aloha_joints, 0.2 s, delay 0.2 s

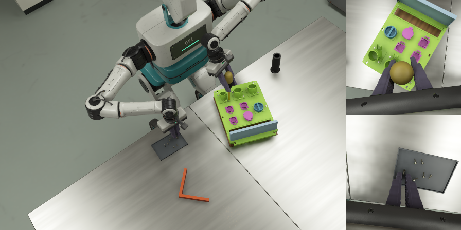R joints 108 65 -108 123 -82 86 57, 359 -276 31, -5 1 -100, -2 -100 0, 9. L joints 134 14 -105 114 -73 79 -72, 394 33 168, 36 10 -93, 25 -97 0, 35. Torso joints 212. Base. Camera 1211 -631 1663, -49 21 -85, 58 80 -14
[2.337, 0.240, -1.837, 1.983, -1.269, 1.372, -1.257, 0.27, 1.879, 1.138, -1.881, 2.150, -1.436, 1.502, 1.003, 0.07, 0.212, 0.000, 0.000, 0.000]

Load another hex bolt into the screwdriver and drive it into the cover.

[2.331, 0.237, -1.845, 1.993, -1.281, 1.362, -1.246, 0.18, 1.878, 1.137, -1.882, 2.148, -1.434, 1.505, 1.002, 0.06, 0.212, 0.000, 0.000, 0.000]
